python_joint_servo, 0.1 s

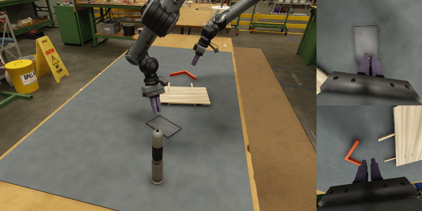R joints -12 48 -38 98 -16 -38 55, 308 -292 136, 33 9 -94, -26 97 0, 14. L joints 30 21 -71 55 -69 -41 85, 292 217 76, -30 17 -94, 49 87 0, 9. Torso joints 709. Base. Camera -114 930 626, 41 -73 -54, -87 -49 1
right.servo_j([-0.216, 0.837, -0.666, 1.713, -0.284, -0.662, 0.953])
right.gripper.move(0.014)
left.servo_j([0.516, 0.363, -1.243, 0.955, -1.210, -0.708, 1.478])
left.gripper.move(0.009)
torso.move(0.709)
base.move(0.000, 0.000, 0.000)

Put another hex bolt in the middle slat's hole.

right.servo_j([-0.216, 0.837, -0.667, 1.712, -0.281, -0.664, 0.951])
left.servo_j([0.517, 0.363, -1.243, 0.957, -1.212, -0.709, 1.480])
left.gripper.move(0.010)
base.move(-0.005, 0.025, -0.096)
